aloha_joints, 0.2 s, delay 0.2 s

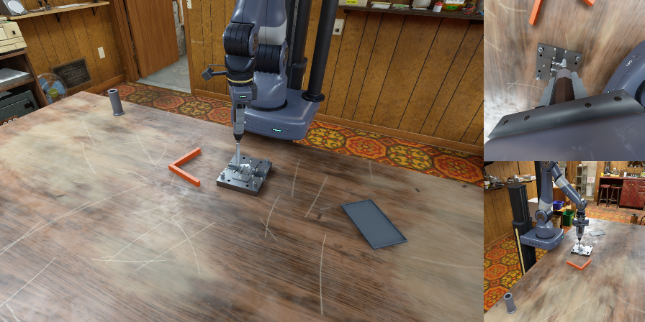R joints -5 15 117 -1 48 63, 352 23 932, 0 -1 -100, -84 -54 1, 29. Torso joints 490. Base. Camera 984 309 1318, -73 -32 -60, -41 91 2
[-0.083, 0.262, 2.050, -0.010, 0.830, 1.091, 0.26, 0.490, 0.000, 0.000, 0.000]

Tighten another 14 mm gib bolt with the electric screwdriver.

[-0.085, 0.291, 2.065, -0.002, 0.786, 1.090, 0.00, 0.490, 0.000, 0.000, 0.000]
